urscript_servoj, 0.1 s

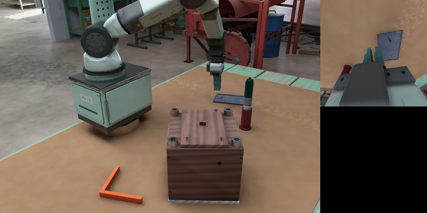R joints -35 60 40 99 -59 43 -94, 233 420 90, 4 1 -100, -38 93 0, 11. Camera 890 -694 634, -61 66 -45, 75 66 -4
servoj([-0.6182, 1.0509, 0.7006, 1.7356, -1.0375, 0.7439, -1.6429])
rq_move(225)

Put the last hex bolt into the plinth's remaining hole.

servoj([-0.6434, 1.1423, 0.7457, 1.6376, -1.0561, 0.7964, -1.8701])
